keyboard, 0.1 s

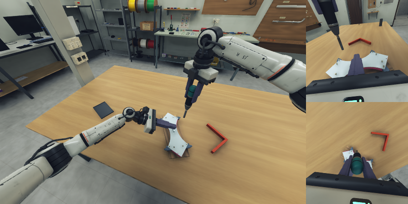R 189 341 385, 1 100 -1, 50 -1 -86, 36. L 116 500 319, 93 38 -3, -3 0 -100, 0. Base. Head 0 44. Camera 575, 0 69 72, 100 0 0

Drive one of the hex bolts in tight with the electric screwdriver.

R> a9 f6 w7 x36
